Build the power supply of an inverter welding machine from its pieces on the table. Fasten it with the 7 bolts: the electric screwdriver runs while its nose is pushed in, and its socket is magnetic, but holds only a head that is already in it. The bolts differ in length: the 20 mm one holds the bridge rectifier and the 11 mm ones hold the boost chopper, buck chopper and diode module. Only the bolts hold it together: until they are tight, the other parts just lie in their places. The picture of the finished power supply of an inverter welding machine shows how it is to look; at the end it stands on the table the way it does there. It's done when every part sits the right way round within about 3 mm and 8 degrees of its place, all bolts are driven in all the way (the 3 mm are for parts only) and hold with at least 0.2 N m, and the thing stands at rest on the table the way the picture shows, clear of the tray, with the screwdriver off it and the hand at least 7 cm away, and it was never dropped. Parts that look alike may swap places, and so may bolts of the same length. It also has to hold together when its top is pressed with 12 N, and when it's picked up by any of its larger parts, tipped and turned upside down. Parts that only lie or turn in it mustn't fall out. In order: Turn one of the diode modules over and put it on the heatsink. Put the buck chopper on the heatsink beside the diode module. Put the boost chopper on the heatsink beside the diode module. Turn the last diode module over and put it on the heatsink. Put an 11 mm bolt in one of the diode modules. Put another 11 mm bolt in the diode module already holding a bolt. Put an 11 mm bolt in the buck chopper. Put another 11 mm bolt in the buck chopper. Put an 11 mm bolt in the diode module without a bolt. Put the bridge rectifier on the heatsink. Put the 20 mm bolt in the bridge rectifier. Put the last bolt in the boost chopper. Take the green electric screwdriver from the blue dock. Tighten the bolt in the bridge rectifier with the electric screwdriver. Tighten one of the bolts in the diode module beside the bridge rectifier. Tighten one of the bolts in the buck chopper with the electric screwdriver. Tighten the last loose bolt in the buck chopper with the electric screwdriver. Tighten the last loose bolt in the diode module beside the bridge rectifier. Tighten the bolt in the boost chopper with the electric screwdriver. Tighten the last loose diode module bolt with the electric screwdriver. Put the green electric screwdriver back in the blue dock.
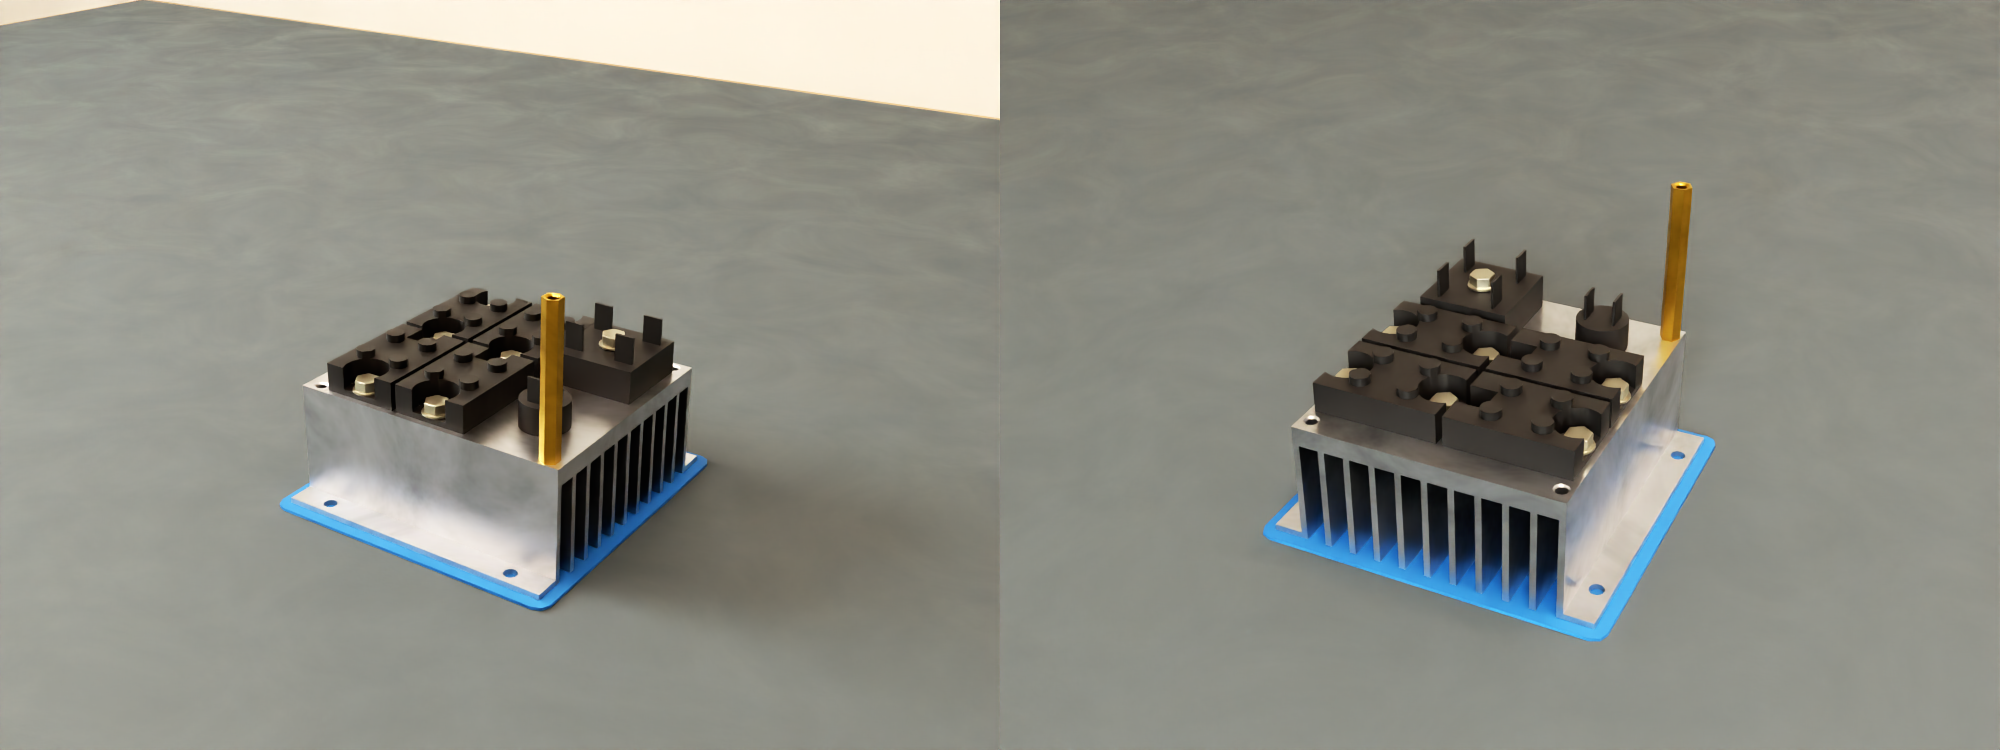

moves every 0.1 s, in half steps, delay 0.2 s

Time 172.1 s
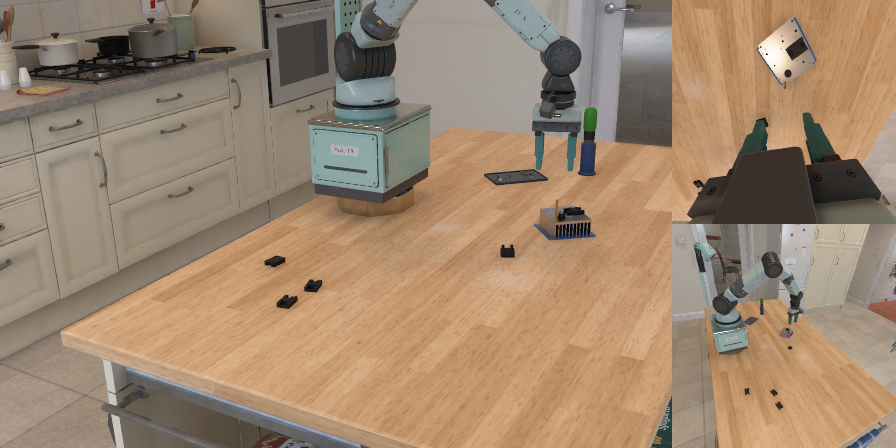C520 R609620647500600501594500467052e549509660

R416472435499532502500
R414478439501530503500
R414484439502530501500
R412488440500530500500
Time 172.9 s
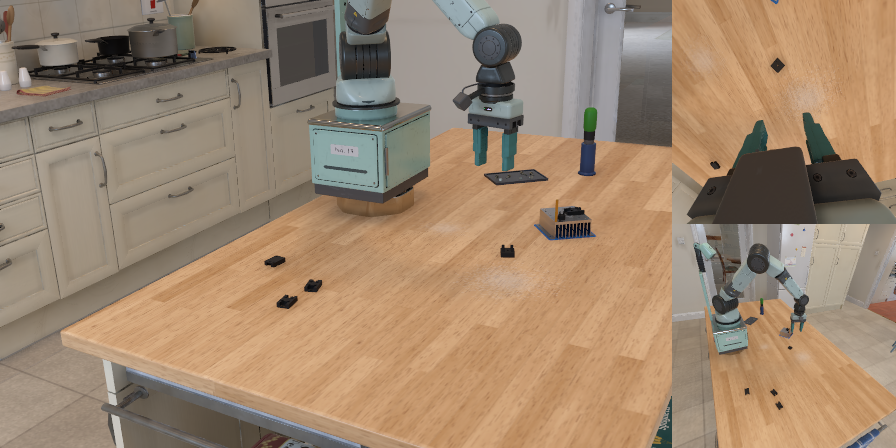C520 R572611621500600501570501428052e524500660

R407504444499528502500
R402508448499530502500
R403508451500530500500
R402510455500530500500
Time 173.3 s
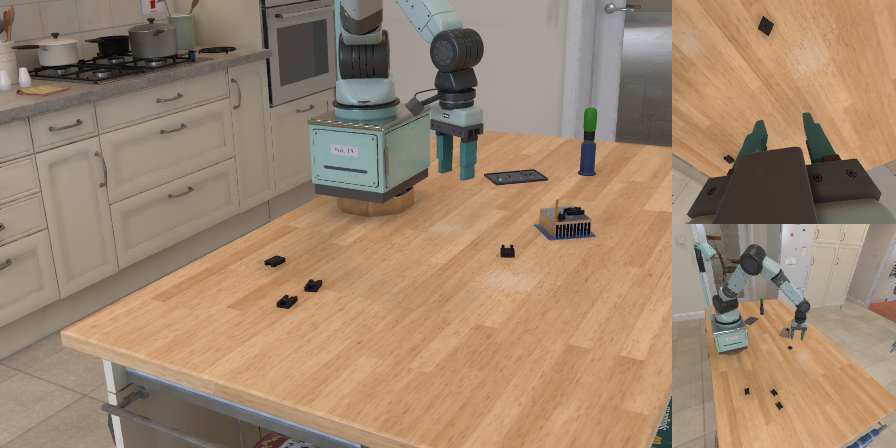C520 R551611609500600501552501415052e514501659

R397512459500530500500
R398516462499530502500
R399520463499530502500
R398524464500530500500
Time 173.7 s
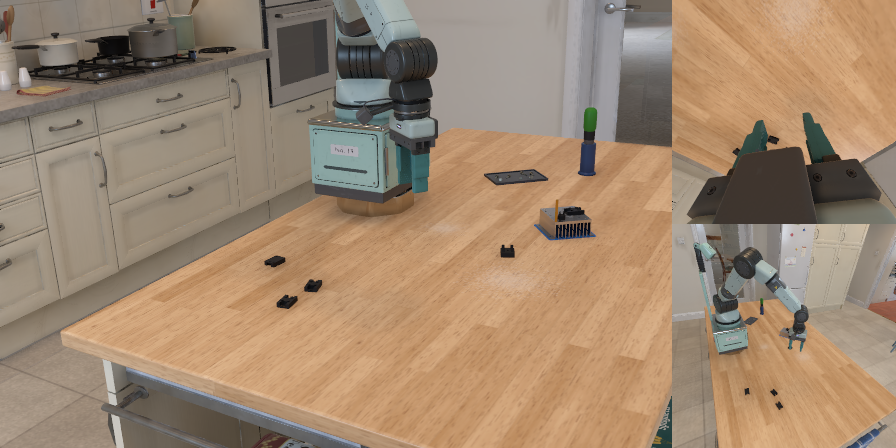C520 R527614599500600501530501404052e502504657

R397528466500530500500
R395536469499530502500
R400542473499530502500
R403548475500532500500
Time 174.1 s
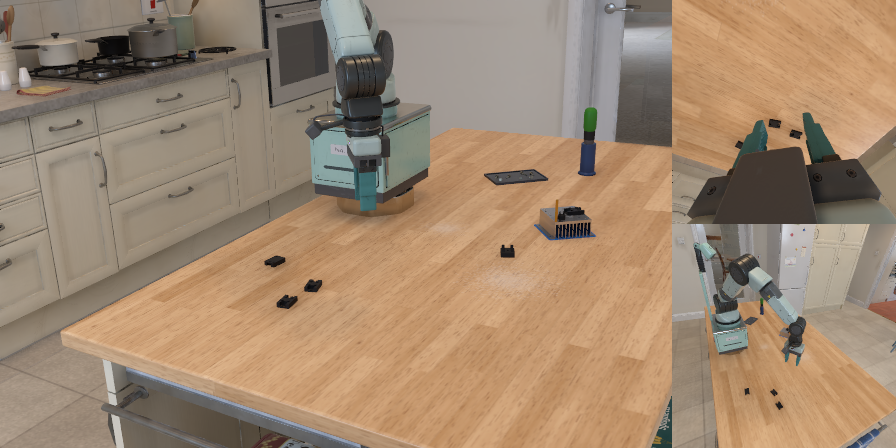C520 R507619593500600501510501401052e495508655

R411550478500530500500
R417558480499530502500
R422568483499530502500
R431578487499528502500
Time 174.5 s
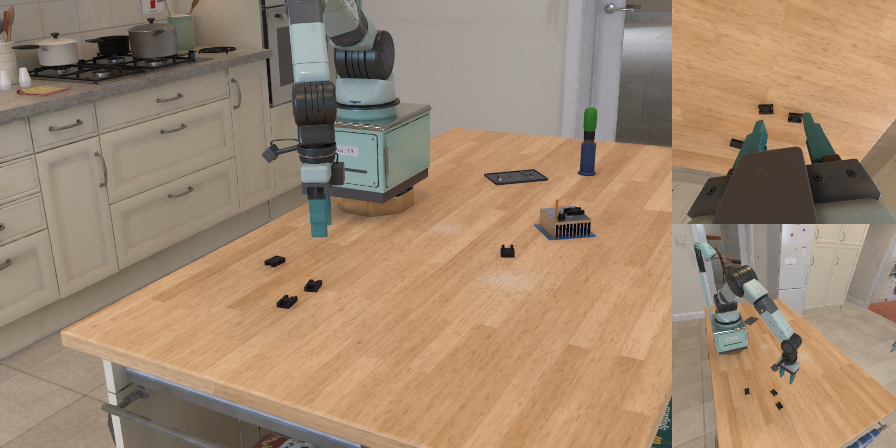C520 R487629588500600501487501401052e487517651

R445578492497526501500
R463574497500522500500
R481560496500514500500
R494546498499508502500
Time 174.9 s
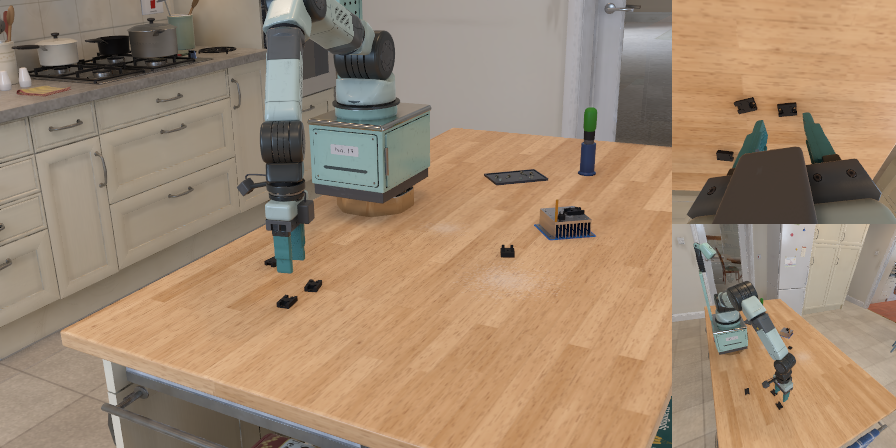C520 R473647586500600500466501406052e480533644

R499528502499506502500
R502514501
hold
hold
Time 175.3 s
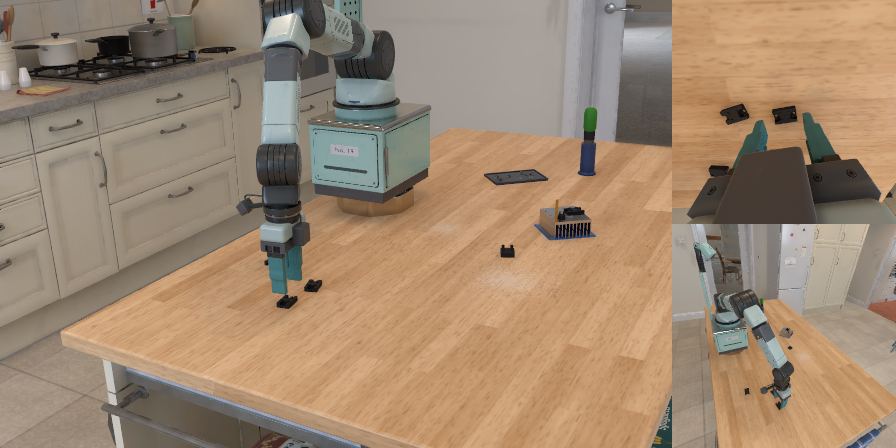C520 R472655586500600500461500408052e480538642

hold
R500500500
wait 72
R500504500
R498512499
R498522499
R498530499
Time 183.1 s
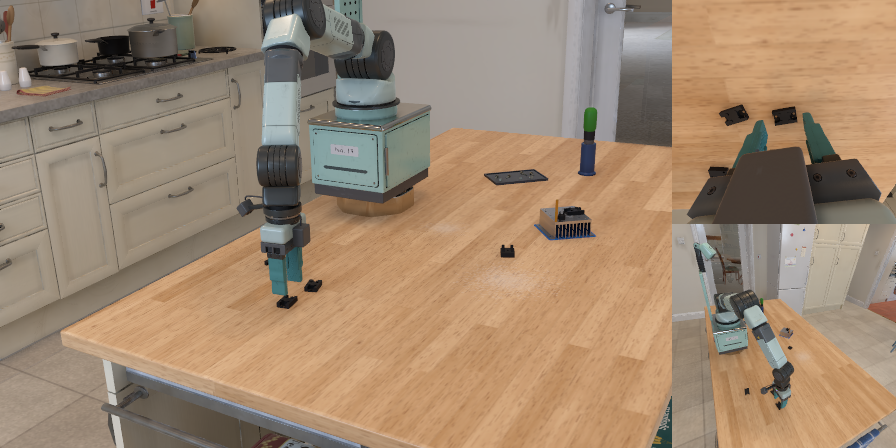C520 R472655586500600500461500408052e480539642

R500528500
R500520500
R500512500
R500506500
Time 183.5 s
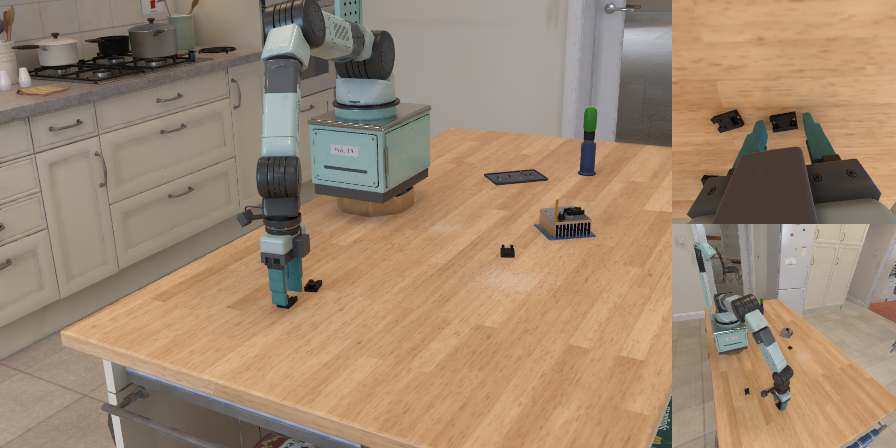C520 R472661586500600500461500408052e479543641

R500504500
hold
hold
hold
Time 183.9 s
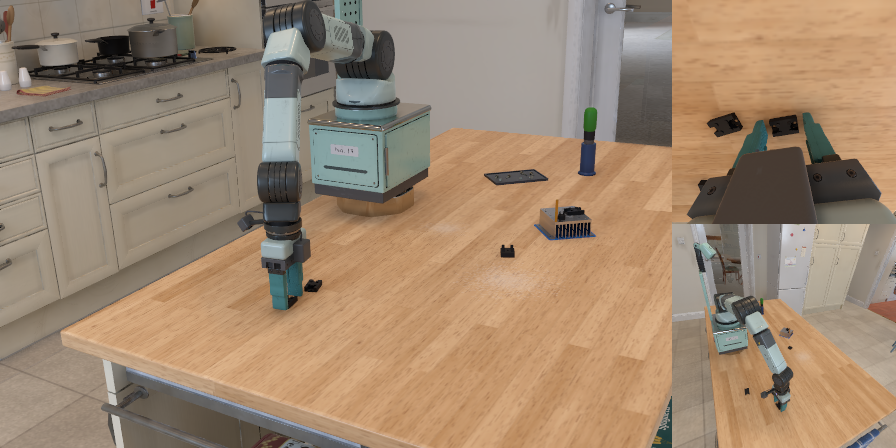C520 R472662586500600500461500408052e479544640

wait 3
R500500500500500500460
R500500500500500500460
R500500500500500500460
R500500500500500500490
R500500500500500500490
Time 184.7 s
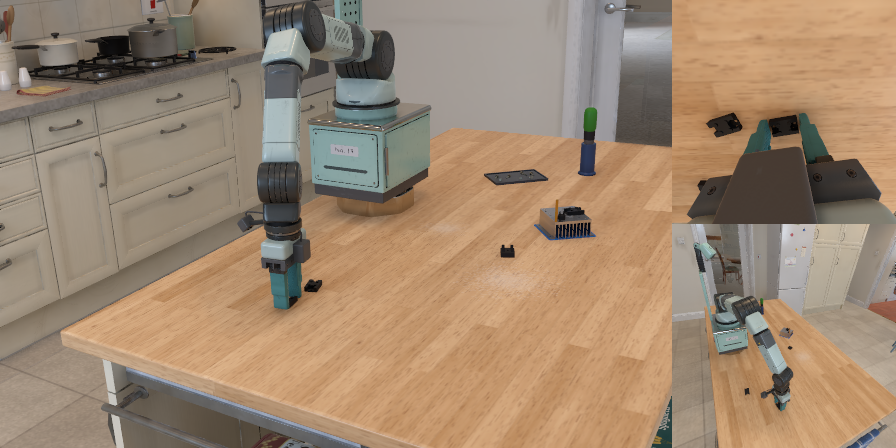C520 R472662586500600500461500408037e479544640

R500500500500500500490
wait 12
R500494500
R502484501500498500500
R506462502500492500500e492472512
R515440503500486500500
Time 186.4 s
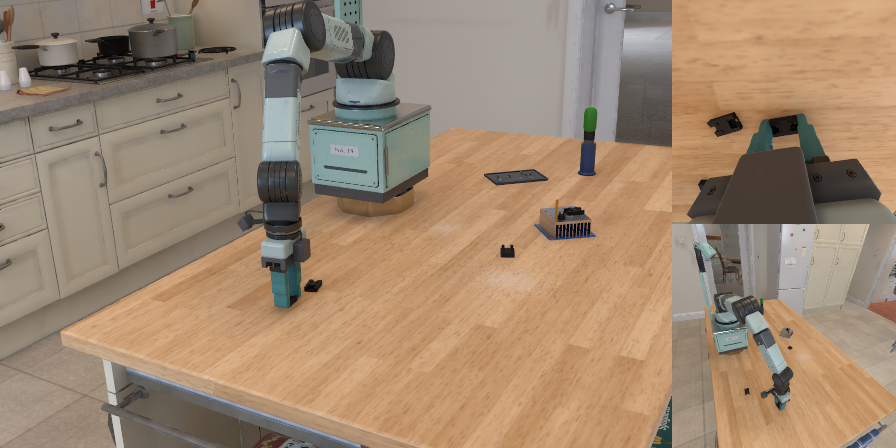C520 R472661586500600500462500408037e479542641

R532426507501480498500
R552424509501474498500
R570426514500470500500
R584434516500468500500
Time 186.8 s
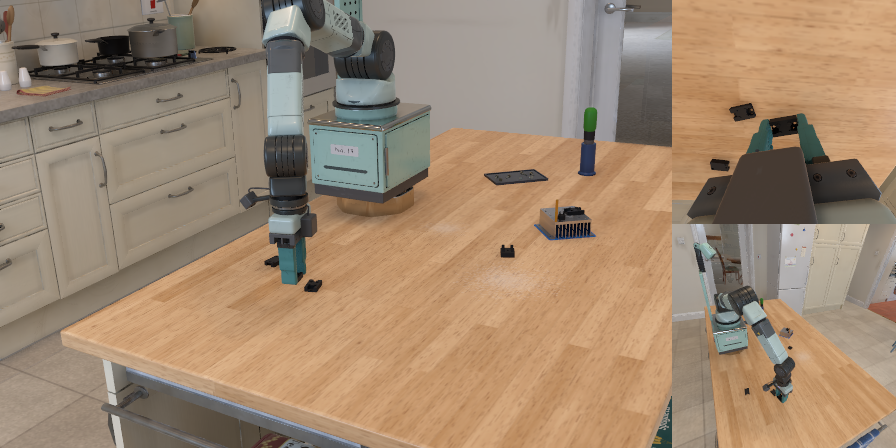C520 R479646587500600500476500403037e481531645

R589446519500468500500
R592454524503470499500
R595458528503470499500
R601460530500470500500
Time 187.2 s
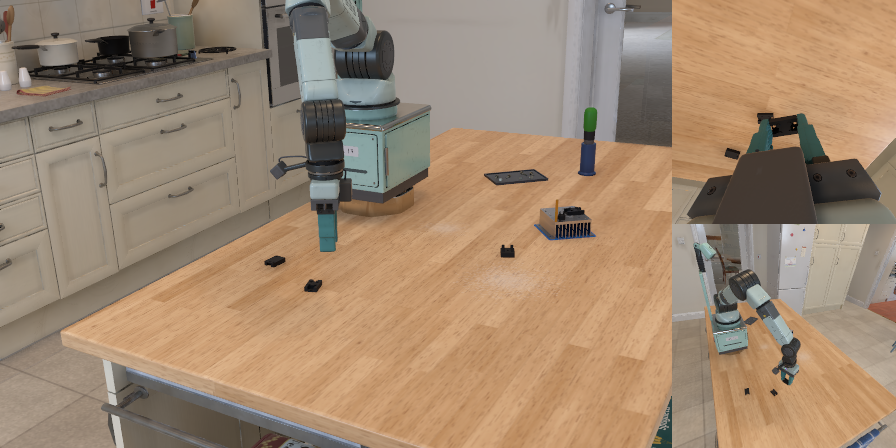C520 R497634591500600500498500400037e489518649

R602466531500470500500
R601472533500470500500
R596476537501470498500
R594480540501472498500
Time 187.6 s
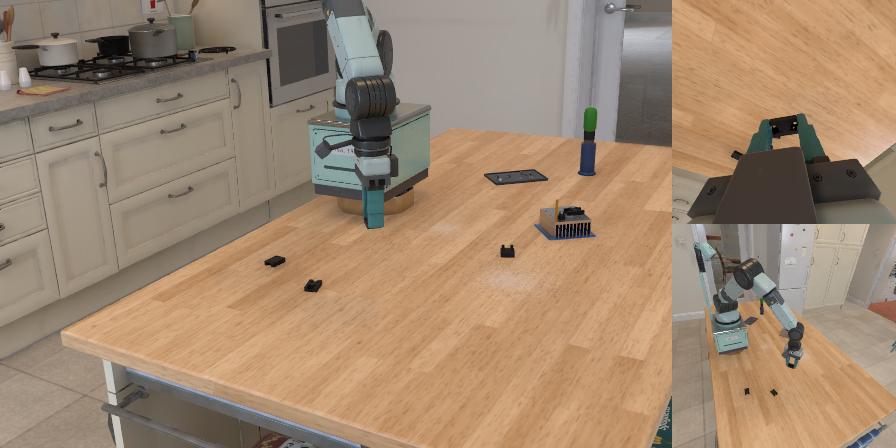C520 R516627596500600500518500402037e497512651

R596484544500472500500
R599486546500470500500
R599486546500472500500
R598488548500472500500
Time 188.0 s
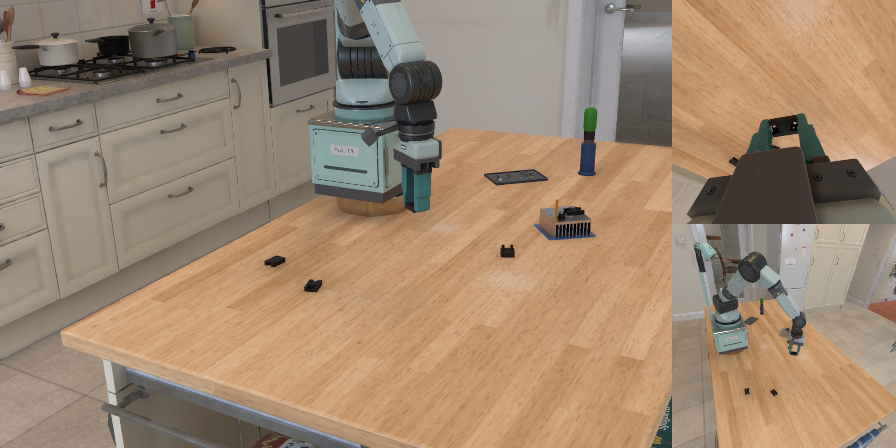C520 R537623605500600500539500408037e507507654

R598492555500470500500
R591496558501472498500
R590498559501472498500
R586498559500472500500
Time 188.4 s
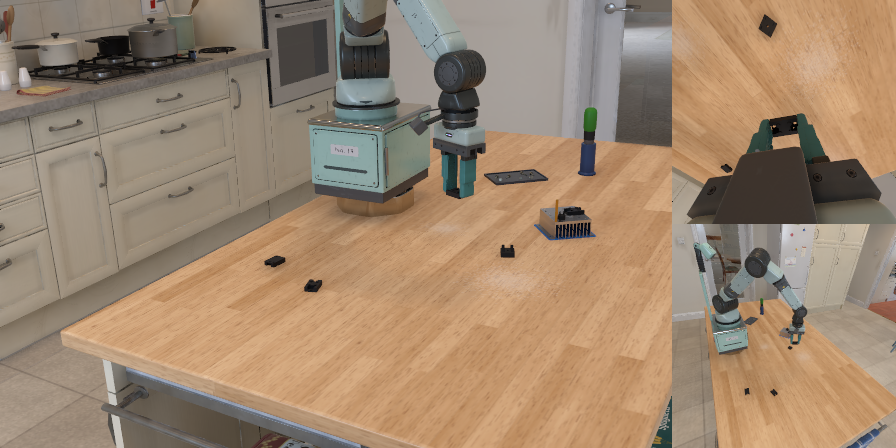C520 R560621617500600500560500420037e520503657

R588500563500472500500
R589502565500470500500
R589506568500468500500e550508505
R587508567500470500500
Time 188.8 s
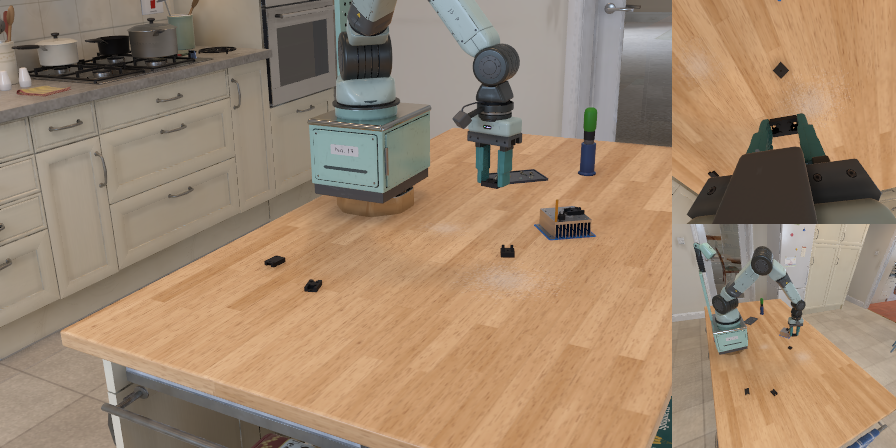C520 R577621628500600500573500432037e528503658

R583510566501472498500
R581514570501470498500
R577518572500468500500
R576522576500468500500
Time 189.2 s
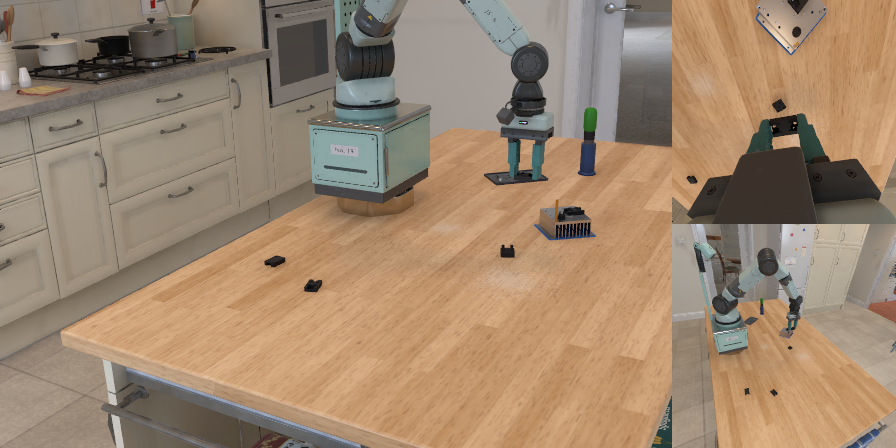C520 R598623644500600500588500453037e543506660

R575526578500466500500
R570530579500466500500
R566536574500466500500
R560544568499464497500
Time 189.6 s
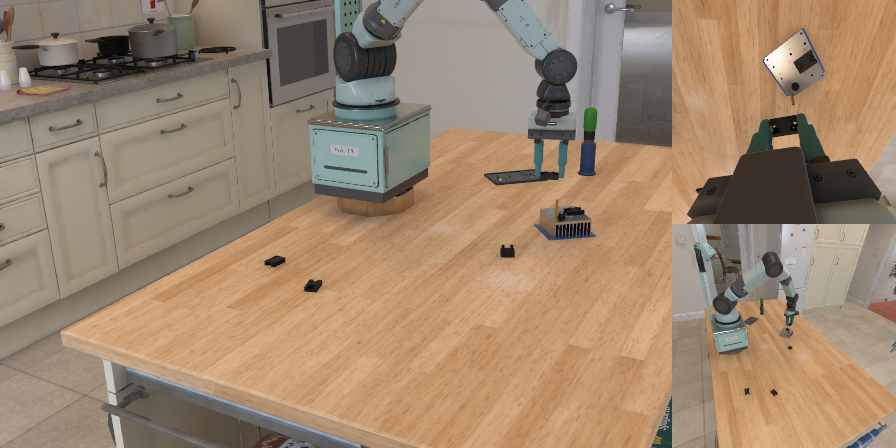C520 R614629660499600500597501476037e558511663

R553552558499466497500
R542556545500470500500
R530554530500476500500
R516546518501482498500
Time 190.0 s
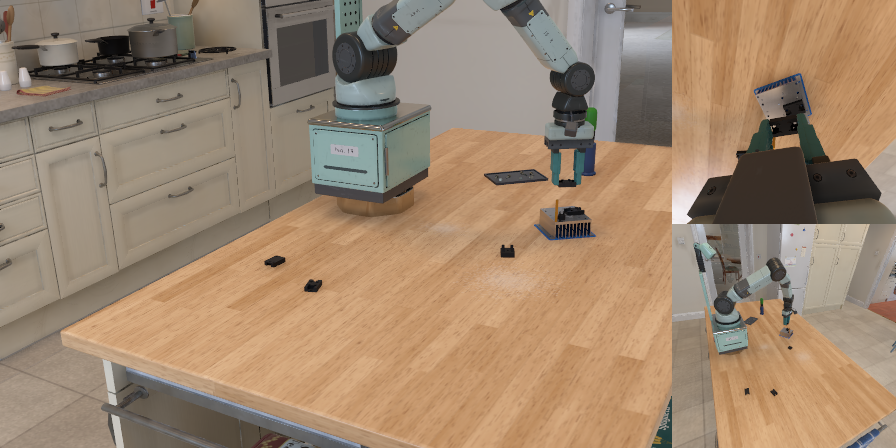C520 R624638672500600500600500498037e568518665

R506534509501488498500
R501522503500494500500
R500510500
hold
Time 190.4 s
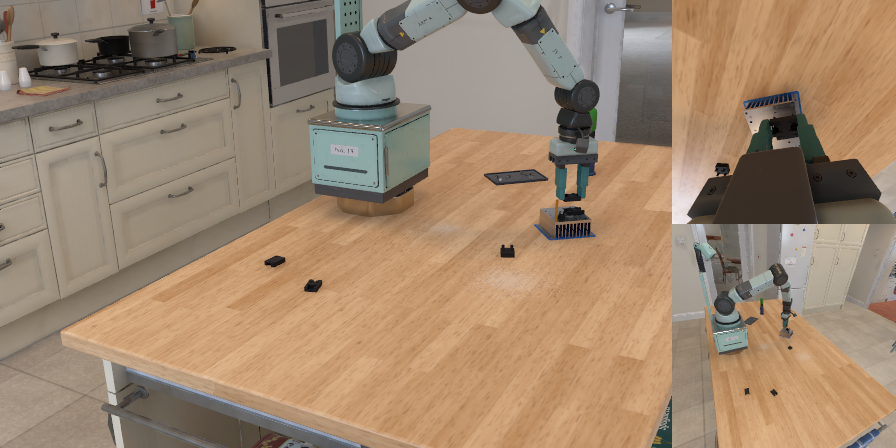C520 R628647675500600500599500511037e575527666

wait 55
R500502500
R499504502
R499508502
R499514502
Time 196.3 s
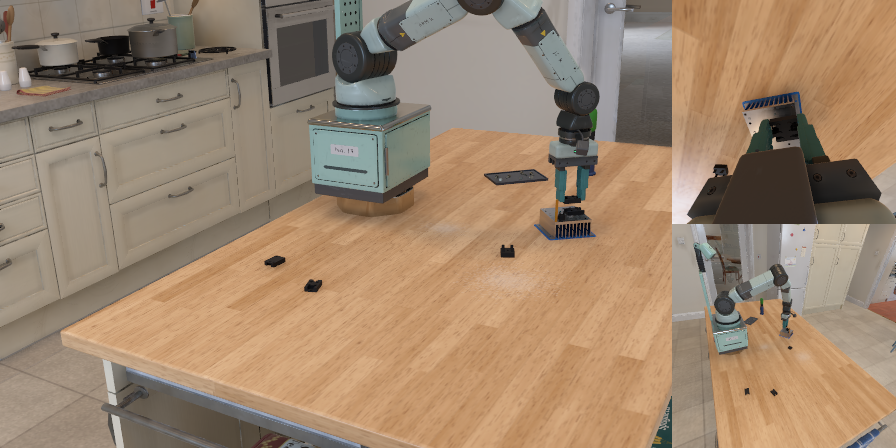C520 R628648675500600500599500511037e575527666

R498518499
R498516499
R498514499
R500510500
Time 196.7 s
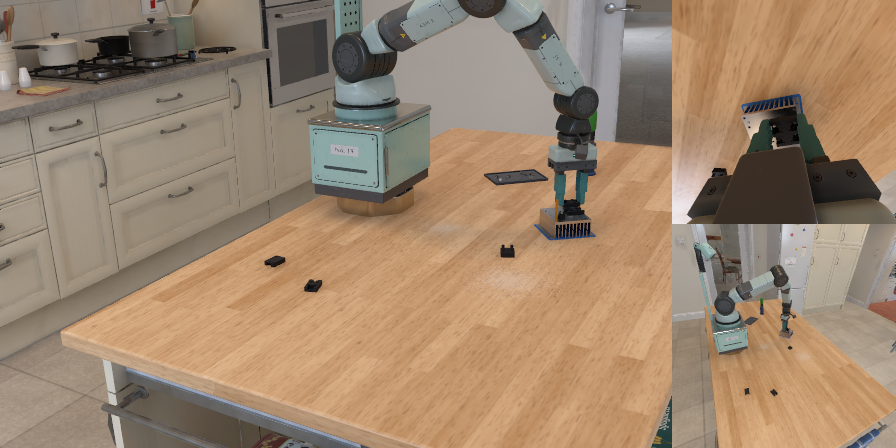C520 R627650676500600500599500511037e576529666

R500506500
R500504500
R502506501
hold
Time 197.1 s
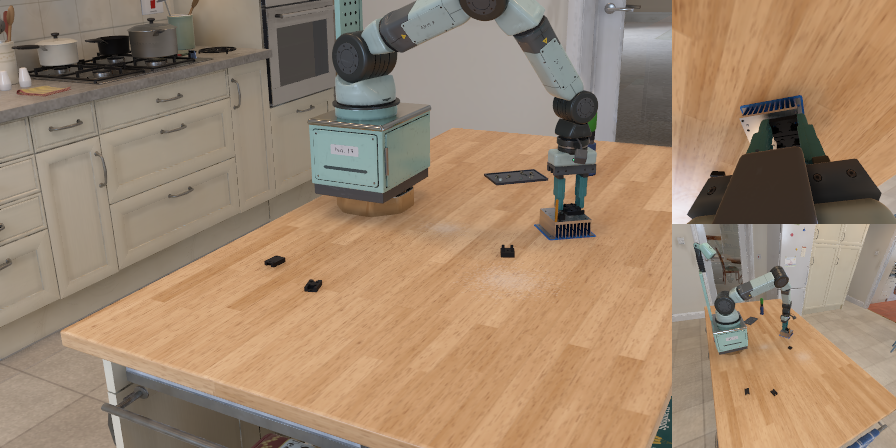C520 R627652675500600500599500511037e577530666

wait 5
R501504503
R502500501
hold
R500500500502500501514
R500500500500500500507
hold
hold
R500500500
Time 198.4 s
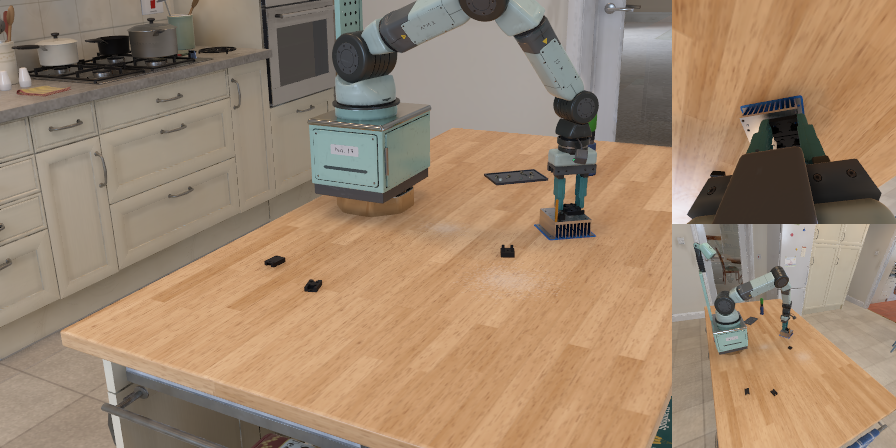C520 R627652675499600500599501511040e577530666

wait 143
R500500500500500500460
R500500500500500500460
R500500500500500500460
R500500500500500500460
hold
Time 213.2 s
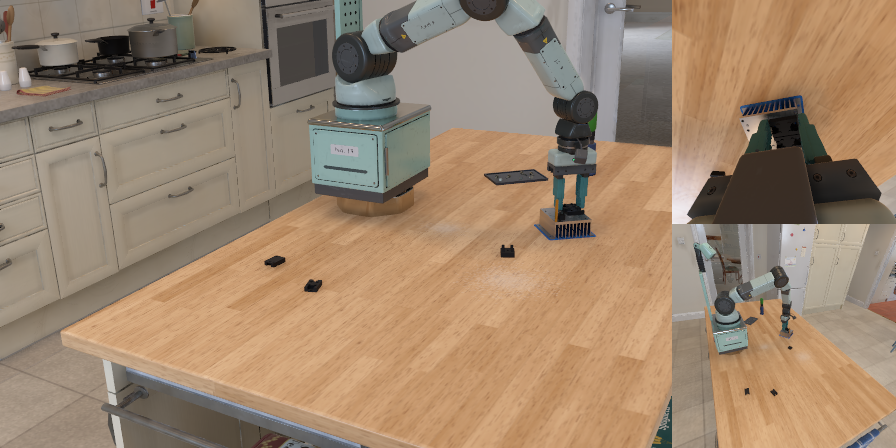C520 R627652675500600500599500511037e577530666

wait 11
R500496500
R500490500500502500500
R502484501500510500500
R504482501500520500500e494492498
R509484501500530500500
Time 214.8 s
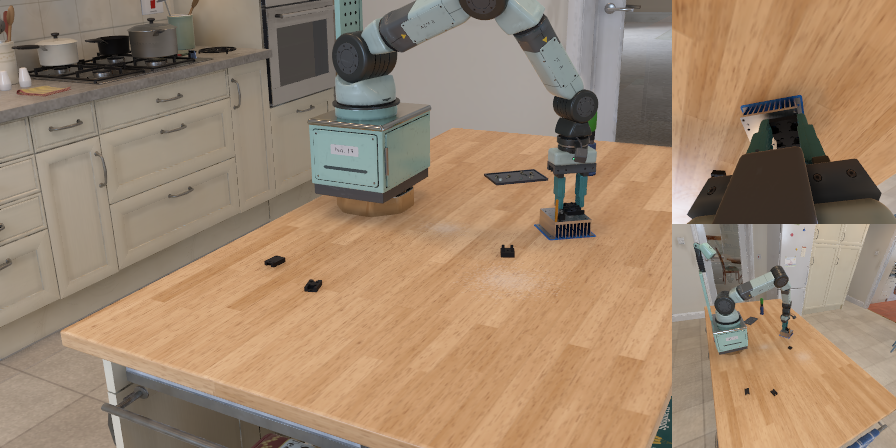C520 R627651676500600500600500509037e576528666

R512490503502534501500
R515494506500536500500
R517498504500538500500
R518498505500538500500
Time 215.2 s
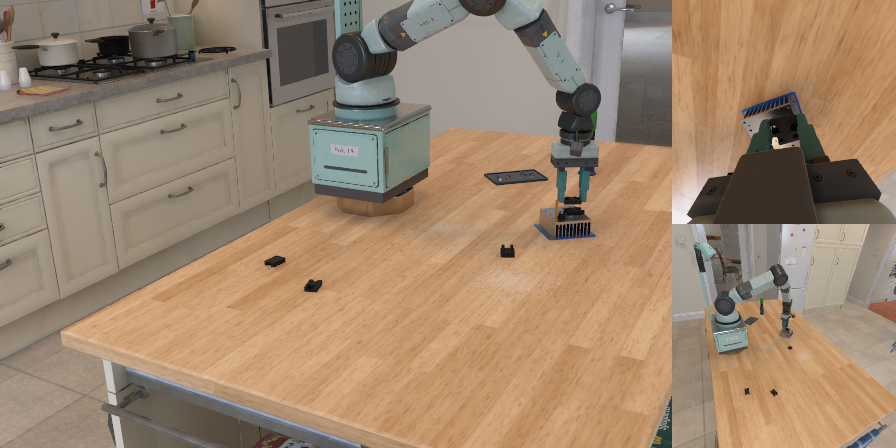C520 R629648676500600500600500491037e576528667

R518500505500536500500
R520500506498536499500
R520502506500536500500
R520502506500536500500
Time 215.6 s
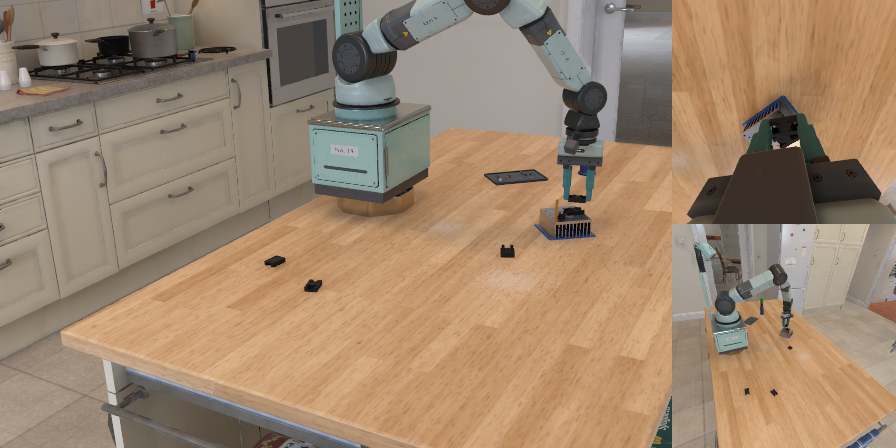C520 R633648677500600500592500461037e580528671

R518504505500538500500
R520504506501536498500
R521506505500536500500
R520508506500536500500
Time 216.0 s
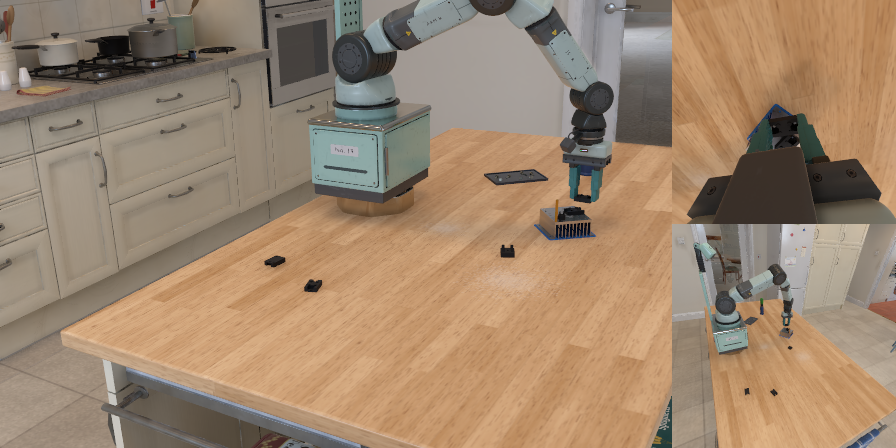C520 R637648678500600500578500437037e583529675

R520510506498536499500
R520512506498538499500
R517512507500536500500
R517516507500536500500
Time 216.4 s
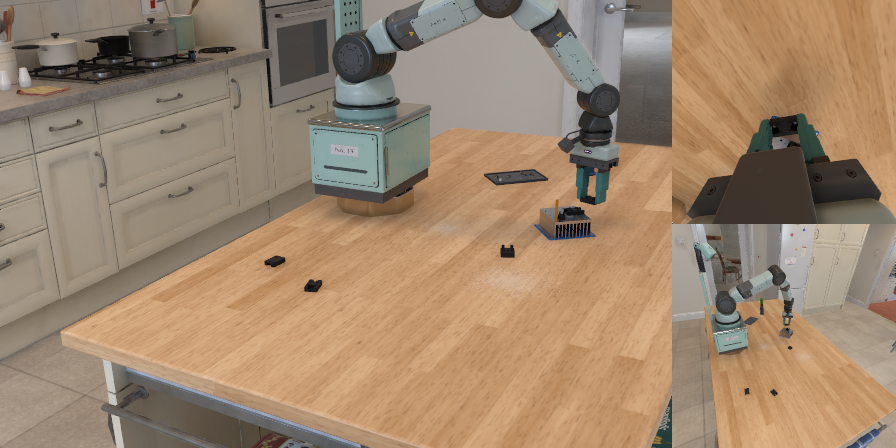C520 R642650679500600500558500419037e587531679

R517520504500536500500
R517524504500536500500
R514528505500536500500
R511530502500532500500
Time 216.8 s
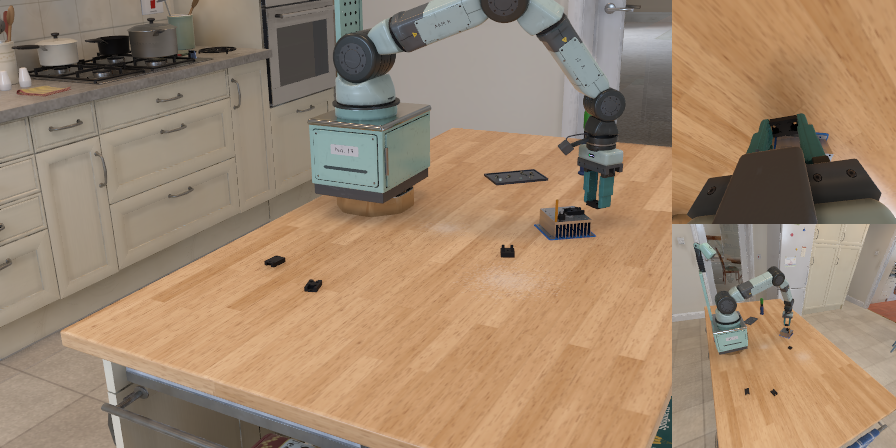C520 R645653681500600500537500407037e590534681

R504532501500526500500
R502526501500516500500
R500518500
R500510500499502497500
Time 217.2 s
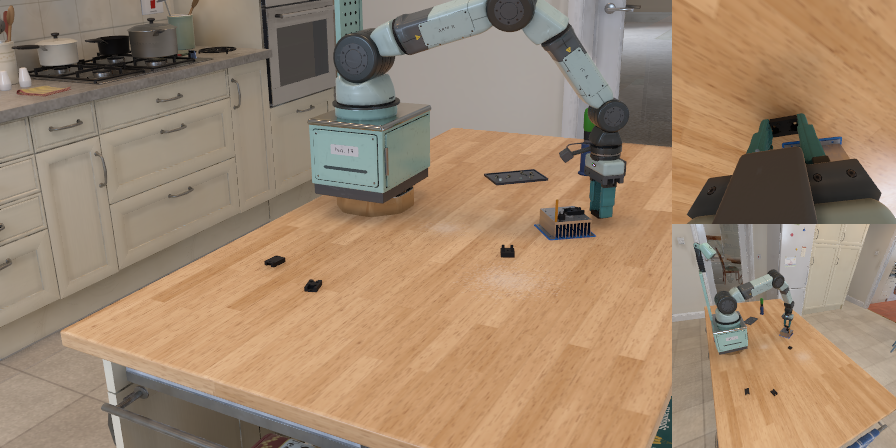C520 R647660681500600500513500401037e594540684

hold
R500502500500500500500
hold
hold
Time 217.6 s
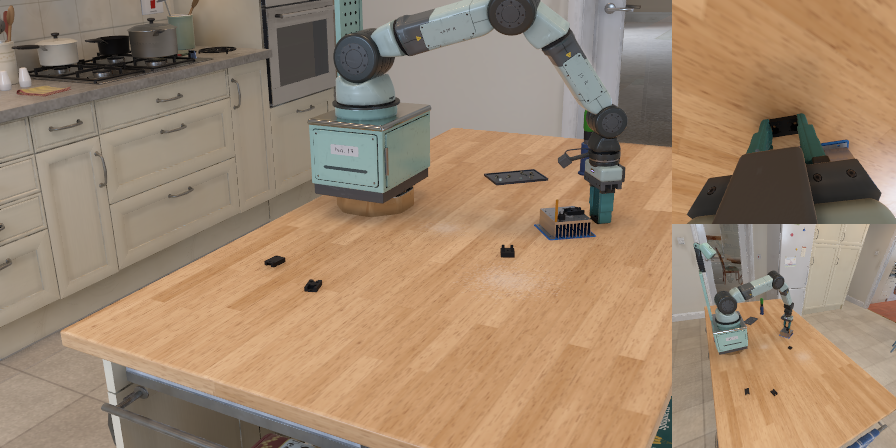C520 R647662681501600500511499401037e594541684

hold
hold
R500502500500500500515
hold
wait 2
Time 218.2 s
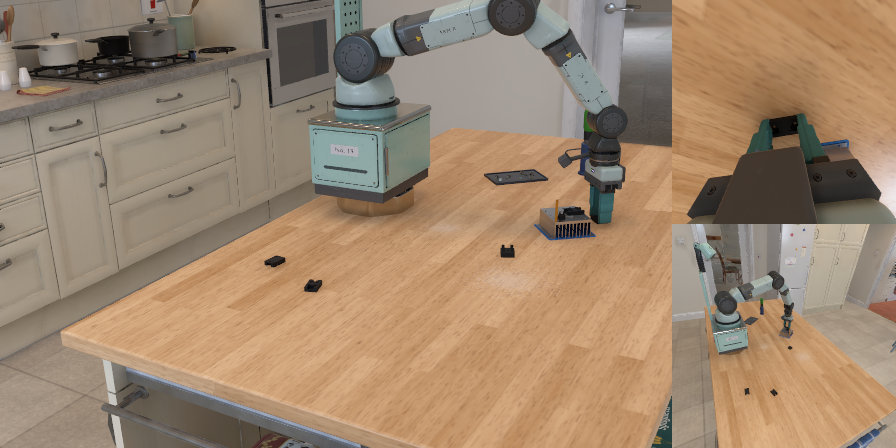C520 R647662681500600500511500401047e594541684

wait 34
R500498500
R497496501
R497496501
R496498499
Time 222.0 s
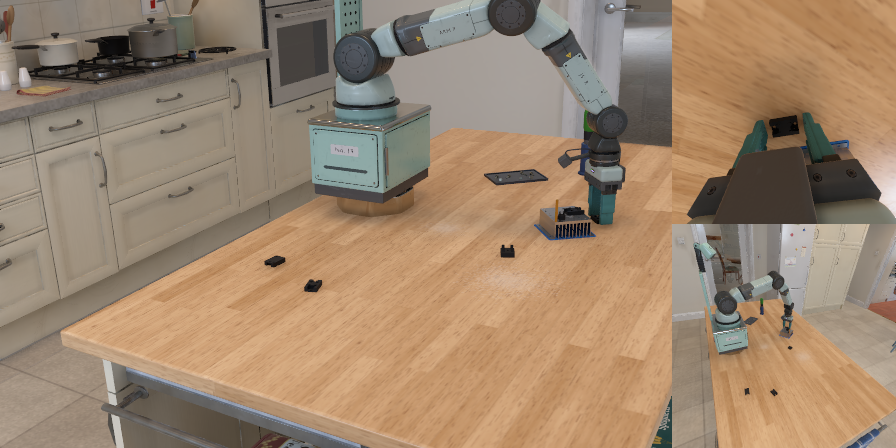C520 R647662681500600500511500401052e594541684

R494498498
R496500499
R498502499
hold
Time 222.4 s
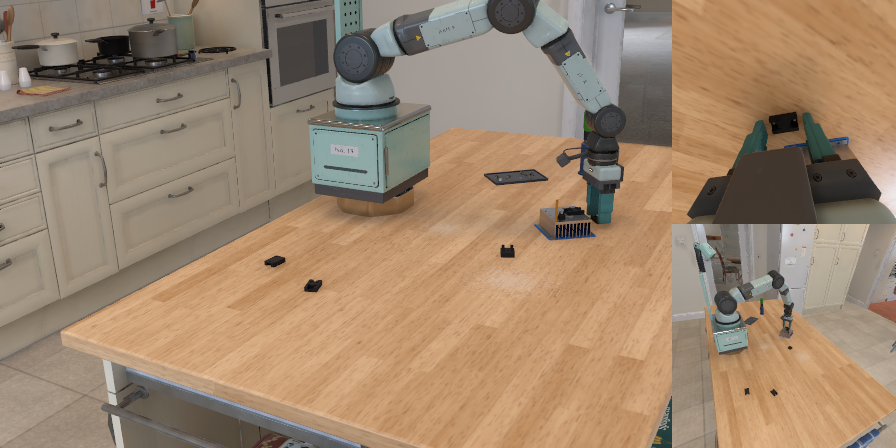C520 R646662681500600500511500401052e594540684

R500500500
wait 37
R500500500502502501460
R500500500502502501460
R500500500500500500460
